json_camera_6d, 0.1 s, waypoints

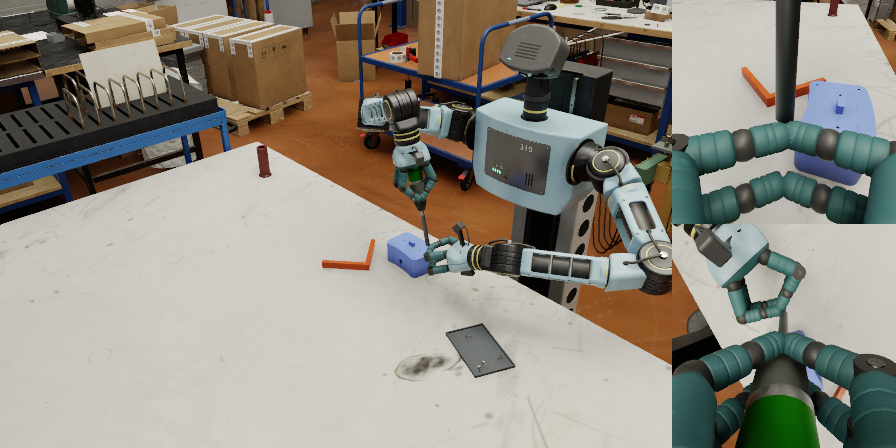R 198 -69 1403, 23 91 36, -96 27 -7, 0, tips 20 -5 126, 19 5 126, -19 12 129, -19 -15 130. L 230 75 1465, -70 -3 71, 65 -42 63, 0, tips 19 5 109, 19 -3 107, -19 -6 109, -19 5 109. Base. Camera 929, -6 -86 -51
{"right": {"position": [0.198, -0.069, 1.403], "rotation": [0.158, 0.326, -0.932, -0.960, 0.270, -0.068], "gripper": 0.000, "thumb": [0.020, -0.005, 0.126], "index": [0.019, 0.005, 0.126], "middle": [-0.019, 0.012, 0.129], "ring": [-0.019, -0.015, 0.130]}, "left": {"position": [0.230, 0.075, 1.465], "rotation": [-0.280, -0.909, -0.310, 0.653, -0.417, 0.632], "gripper": 0.000, "thumb": [0.019, 0.005, 0.109], "index": [0.019, -0.003, 0.107], "middle": [-0.019, -0.006, 0.109], "ring": [-0.019, 0.005, 0.109]}, "base": [0.000, 0.000, 0.000]}

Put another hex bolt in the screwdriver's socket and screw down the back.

{"right": {"position": [0.197, -0.071, 1.402], "rotation": [-0.074, 0.378, -0.923, -0.971, 0.184, 0.153], "gripper": 0.000, "thumb": [0.018, 0.010, 0.117], "index": [0.019, -0.022, 0.107], "middle": [-0.019, -0.023, 0.104], "ring": [-0.019, 0.022, 0.104]}, "left": {"position": [0.230, 0.075, 1.466], "rotation": [-0.279, -0.909, -0.310, 0.653, -0.416, 0.632], "gripper": 0.001, "thumb": [0.019, 0.001, 0.105], "index": [0.020, 0.002, 0.102], "middle": [-0.019, 0.001, 0.103], "ring": [-0.019, -0.002, 0.104]}, "base": [0.000, 0.000, 0.000]}
